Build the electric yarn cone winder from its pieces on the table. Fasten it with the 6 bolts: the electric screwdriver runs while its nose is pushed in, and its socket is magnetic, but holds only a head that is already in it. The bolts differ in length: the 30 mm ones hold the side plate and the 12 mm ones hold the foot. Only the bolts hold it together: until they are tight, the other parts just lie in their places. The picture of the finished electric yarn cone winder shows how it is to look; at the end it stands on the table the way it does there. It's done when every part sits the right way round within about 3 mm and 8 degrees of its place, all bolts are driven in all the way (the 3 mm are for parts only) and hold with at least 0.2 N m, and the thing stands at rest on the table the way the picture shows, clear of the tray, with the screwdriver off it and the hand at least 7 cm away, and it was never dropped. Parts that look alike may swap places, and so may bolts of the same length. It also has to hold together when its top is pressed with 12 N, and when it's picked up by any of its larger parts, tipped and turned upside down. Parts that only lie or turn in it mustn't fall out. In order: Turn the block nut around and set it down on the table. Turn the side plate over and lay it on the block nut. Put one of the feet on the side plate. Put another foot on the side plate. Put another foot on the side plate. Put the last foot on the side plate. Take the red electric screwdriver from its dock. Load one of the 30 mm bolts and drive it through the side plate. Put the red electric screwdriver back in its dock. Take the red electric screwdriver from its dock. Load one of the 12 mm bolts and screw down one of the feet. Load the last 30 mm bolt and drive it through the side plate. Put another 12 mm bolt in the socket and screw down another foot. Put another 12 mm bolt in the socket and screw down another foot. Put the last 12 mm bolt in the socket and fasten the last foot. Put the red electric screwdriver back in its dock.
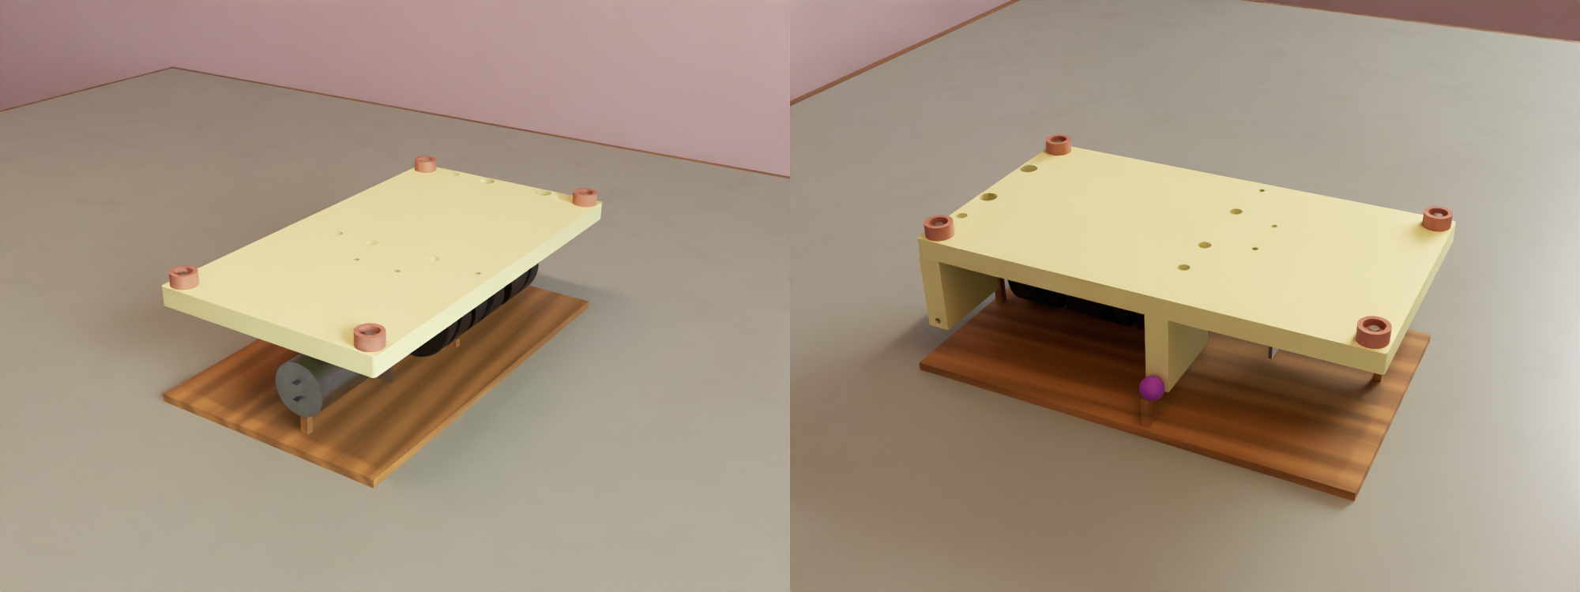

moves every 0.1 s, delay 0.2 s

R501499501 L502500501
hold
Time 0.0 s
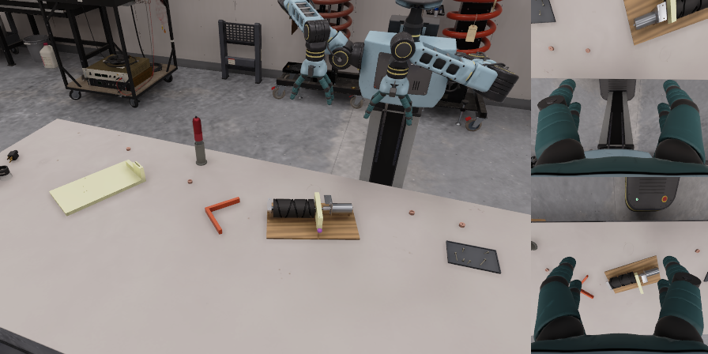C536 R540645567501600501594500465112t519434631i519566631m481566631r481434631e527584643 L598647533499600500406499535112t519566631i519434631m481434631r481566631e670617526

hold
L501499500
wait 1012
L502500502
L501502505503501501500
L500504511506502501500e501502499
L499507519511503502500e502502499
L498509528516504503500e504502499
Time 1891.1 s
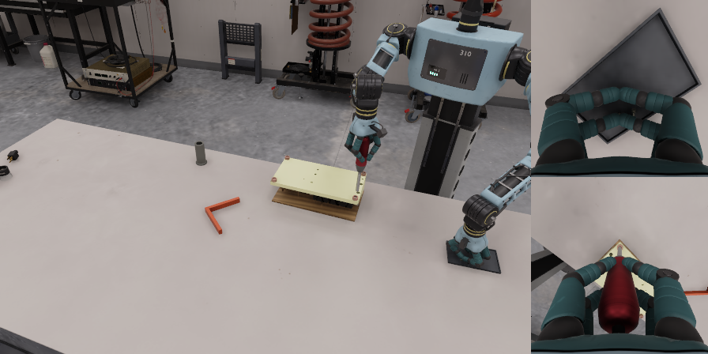C536 R573666505505600496409503458006t519488630i519511629m481507628r481492628e589637577 L656734462517598511556500417000t519506609i519494609m481495607r481505607e705645494

Ri504481490m505491496r505513493 L499499504t500503500i500497500m500496501r500504501
Ri504481490m505490496r505513493 Lt500504500i500496500m500495501r500505501
Ri504481490m505490496r505513493 Lm500495502r500505502
Ri504481490m505490495r505513493
Ri504481490m505490495r505513493 Lr500503501
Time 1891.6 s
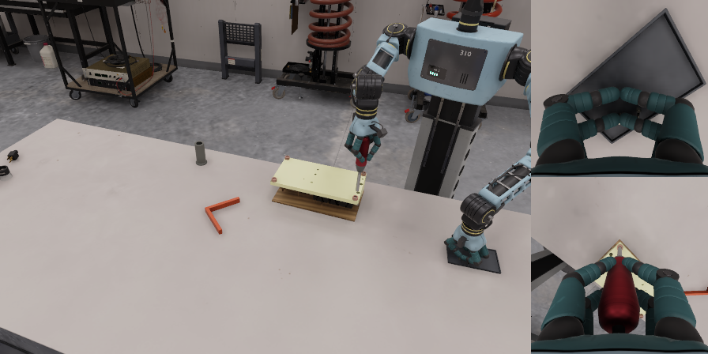C536 R573666505505600496409503458006t519488630i519511629m481507628r481492628e589637577 L655734463517598511556500417001t519509609i519491609m481492608r481508608e705645494

Ri504481490m505490495r505513493 Lm500497501r500503501
Ri504481490m505491495r505513493 Lr500503501
Ri504481490m505490495r505513493 L500500501499500501500m500498502r500502502
Ri504481490m505490495r505513493 L501501501498500503500m500498502
Ri504481490m505490495r505513493 L501501501497500504500
Ri504481490m505490495r505513493 L501502501497500505500r500501502
Ri504481490m505490495r505513493 L501502501497500506500m500499502
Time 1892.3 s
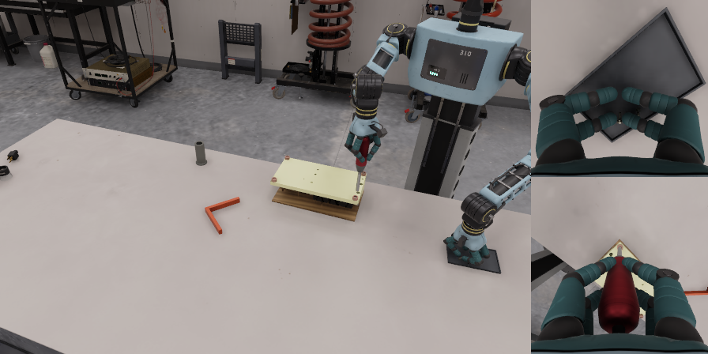C536 R573666505505600495409503458006t519488630i519511629m481507628r481492628e589637577 L655734463514599509556499417004t519510609i519490609m481489609r481511609e706645493

Ri504481490m505490495r505513493 L501502501497500506500
Ri504481490m505490495r505513493 L501503501496500506500r500501502
Ri504481490m505490495r505513493 L501503502496500505500
Ri504481490m505490495r505513493 L501503502497500504500r500501502
Ri504481490m505490495r505513493
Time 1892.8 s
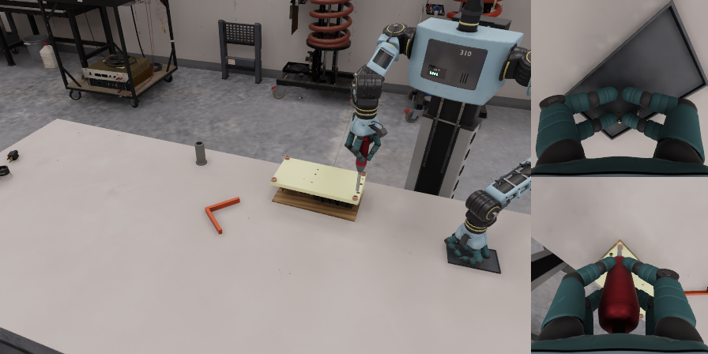C536 R573666505505600495409503458006t519488630i519511629m481507628r481492628e589637577 L655734463506600504556499417004t519510609i519490609m481489609r481511609e712644493

Ri504481490m505490495r505513493
Ri504481490m505490495r505513493 Lm500500502
Ri504481490m505490495r505513493 L501502501500500500500
Ri504481490m505490495r505513493
Ri504481490m505490495r505513493 Lr500500502
Ri504481490m505490495r505513493
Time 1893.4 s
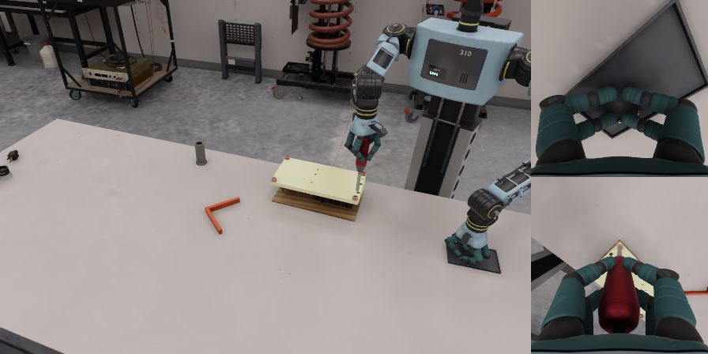C536 R573666505505600495409503458006t519488630i519511629m481507628r481492628e589637577 L655734462504600502556499417004t519510609i519490609m481490609r481510609e714644493

Ri504481490m505490495r505513493
Ri504481490m505490495r505513493
Ri504481490m505490495r505513493
Ri504481490m505490495r505513493
Ri504481490m505490495r505513493
Ri504481490m505490495r505513493 Lm500498501r500502501
Ri504481490m505490495r505513493
Ri504481490m505490495r505513493
Ri504481490m505490495r505513493 Lr500502502
Ri504481490m505490495r505513493
Ri504481490m505490495r505513493 Lm500498502
Ri504481490m505490495r505513493
Ri504481490m505490495r505513493
Ri504481490m505490495r505513493
Ri504481490m505490495r505513493 Lm500498503
Ri504481490m505490495r505513493
Ri504482490m505490495r505513493 Lr500503503
Ri504482490m505490495r505513493
Ri504482490m505490495r505513493
Ri504482490m505490495r505513493
Ri504482490m505490495r505513493
Ri504482490m505490495r505513493
Ri504482490m505490495r505513493
Ri504482490m505490495r505513493 Lm500497503
Ri504482490m505490495r505513493
Ri504482490m505490495r505513493
Ri504482490m505490495r505513493
Ri504482490m505490495r505513493
Ri504482490m505490494r505513493 Lr500503503
Ri504482490m505490494r505513493
Ri504482491m505490495r505513493
Ri504482490m505490495r505513493
Ri504482490m505490495r505513493
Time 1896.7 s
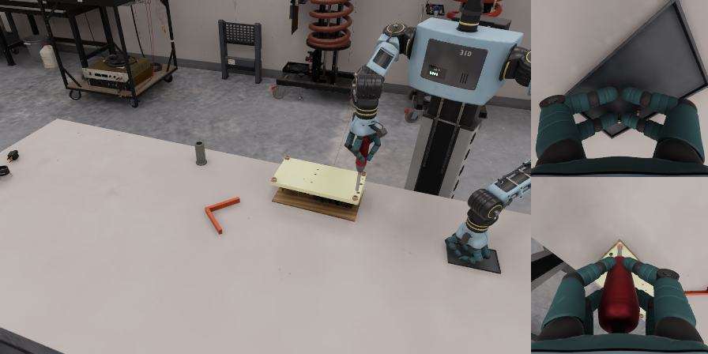C536 R573666505505600495409503458006t519488630i519511629m481507628r481492628e589637577 L655734462504600502556499417004t519510609i519490609m481490609r481510609e714644493

Ri504482490m505490495r505513493 Lm500496503
Ri504482490m505490495r505513493
Ri504482490m505490495r505513493
Ri504482490m505489495r505513493
Ri504482490m505489495r505513493 Lr500504503
Ri504482490m505490495r505513493
Ri504482490m505490495r505513493
Ri504482490m505490495r505513493
Ri504482490m505489495r505513493
Ri504482490m505489495r505513493
Ri504482490m505489495r505513493
Ri504482490m505489494r505513493
Ri504482490m505489494r505513493
Ri504482490m505489494r505513493
Ri504482491m505490495r505513493
Ri504482491m505490495r505513493
Ri504482491m505490495r505513493 L501502502
Ri504482490m505489494r505513493
Ri504482490m505489494r505513493
Ri504482490m505489494r505513493 Lm500496503
Ri504482490m505489494r505513493
Ri504482490m505489494r505513493
Ri504482491m505489495r505513493
Ri504482491m505489495r505513493
Ri504482490m505489494r505513493
Ri504482490m505489494r505513493
Ri504482490m505489494r505513493
Ri504482490m505489494r505513493 Lr500503503
Ri504482490m505489494r505513493
Ri504482490m505489494r505513493
Ri504482490m505489494r505513493
Ri504482490m505489494r505513493
Ri504482490m505489494r505513493
Ri504482490m505489494r505513493
Ri504482490m505489494r505513493
Ri504482490m505489494r505513493
Ri504482490m505489494r505513493
Ri504482490m505489494r505513493
Ri504482490m505489494r504513493
Ri504482490m505489494r504513493
Ri504482490m505489494r504513493
Ri504482490m505489494r504513493
Ri504482490m505489494r504513493
Ri504482490m505489494r504513493
Ri504482490m505489494r504513493
Ri504482490m505489494r504513493
Ri504482490m505489494r504513493
Ri504482490m505489494r504513493 Lr500502503
Ri504482490m505489494r504513493
Ri504482490m505489494r504513493
Ri504482490m505489494r504513493 Lm500497503
Ri504482490m505489494r504513493
Ri504482490m505489494r504513493
Rt498508497i504482490m505489494r504513493 Lr500503503
Ri504482490m505489494r504513493
Ri504482490m505489494r504513493
Ri504482491m505489495r504513493
Ri504482491m505489495r504513493
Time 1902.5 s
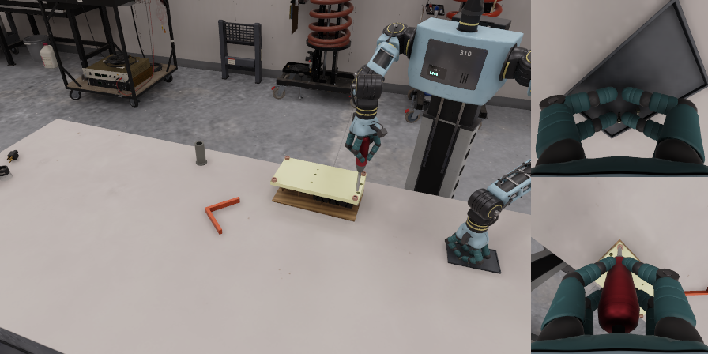C536 R573666505505600495409503458006t519488630i519511629m481507628r481492628e589637577 L655734462503600502556499417004t519510609i519490609m481489609r481510609e714644493

Ri504482491m505489495r504513493
Ri504482491m505489494r504513493
Ri504482491m505489494r504513493
Ri504482490m505489494r504513493 Lm500498503
Ri504482490m505489494r504513493
Ri504482490m505489494r504513493 Lr500503502
Ri504482491m504489494r504513493
Ri504482491m504489494r504513493
Ri504482490m504489494r504513493
Ri504482490m504489494r504513493
Ri504482490m504489494r504513493 Lr500502502
Ri504482491m504489494r504513493
Ri504482491m504489494r504513493
Ri504482491m504489494r504513493 Lm500497502
Ri504482490m504489494r504513493
Ri504482490m504489494r504513493
Ri504482490m504489494r504513493
Ri504482491m504489494r504513493 Lr500502502
Ri504482491m504489494r504513493
Ri504482490m504489494r504513493
Ri504482490m504489494r504513493
Ri504482490m504489494r504513493 Lr500501502
Ri504482491m504489494r504513493
Ri504482491m504489494r504513493 Lt500495500i500505500m500503501r500496501
Ri504482490m504489494r504513493 L501503501m500504500r500495500
Ri504482490m504489494r504513493 L501504501m500505500r500495500
Ri504482490m504489494r504513493 Lt500499500i500502500m500502500r500498500
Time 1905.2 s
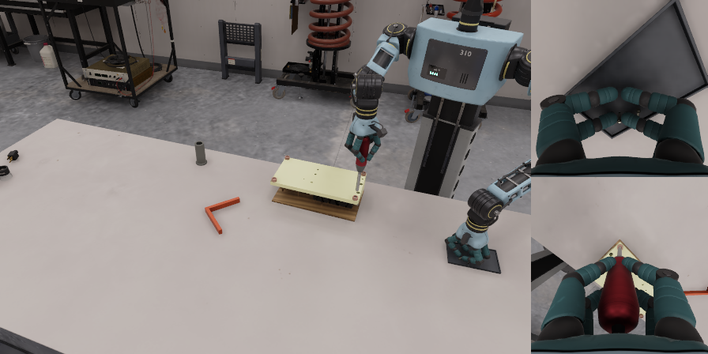C536 R573666505505600495409503458006t519488630i519511629m481507628r481492628e589637577 L655734462504600502556499417000t519507609i519493609m481492609r481508609e714644493

Ri504482490m504489494r504513493 L501504502t500498499i500503498m500502499r500498499
Ri504482490m504489494r504513493 Lt500497498i500504497m500502498r500497498
Ri504482490m504489494r504513493
Ri504482490m504489494r504513493 Lm500502499r500498499
Ri504482490m504489494r504513493 Li500504498
